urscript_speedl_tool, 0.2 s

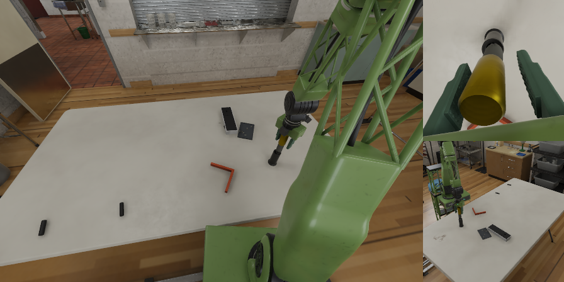R 345 577 509, 9 99 6, 55 1 -84, 56. Base. Head 2 48. Camera 747, 0 74 67, 100 0 0

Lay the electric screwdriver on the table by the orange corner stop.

speedl(in_tool([0.007, -0.003, -0.050, 0.00, 0.00, 0.00]), a=5)
rq_move(118)
set_base([0.000, 0.000, 0.00])
set_head([0.00, 0.00])
